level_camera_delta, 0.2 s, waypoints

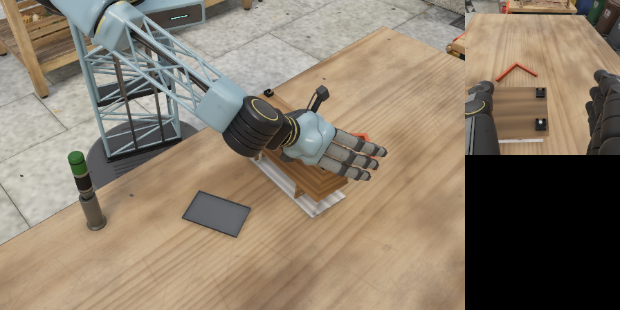R 234 651 703, 73 52 45, 54 -3 -84, 152, tips 0 -93 176, 30 91 178, 0 91 178, -30 91 178. Base. Camera 1638, 0 71 71, 100 0 0

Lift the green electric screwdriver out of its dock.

R497497500500500500500t500506500i500495500m500494500r500494500 B500500500
